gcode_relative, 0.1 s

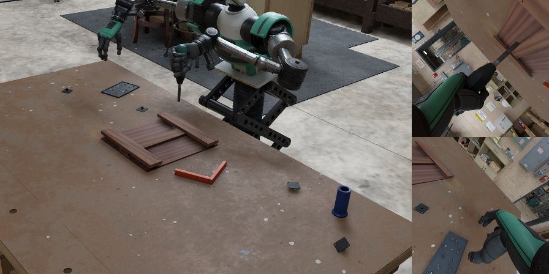R 571 -234 931, 0 0 -100, 97 26 0, 72, tips 15 3 124, 23 90 125, 6 91 125, -10 40 66, -21 39 59. L 601 245 1020, 69 71 -13, -68 70 24, 0, tips 36 -65 102, 19 -34 73, 5 -33 72, -9 -29 70, -20 -28 68. Base. Camera 1733 1635 1714, -60 -65 -47, -75 65 5

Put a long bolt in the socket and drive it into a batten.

T1 G91 G1 X0.0 Y0.0 Z0.0 A0.0 B0.0 C0.0 S71.7
M100 (base) 4.2 -13.0 0.0
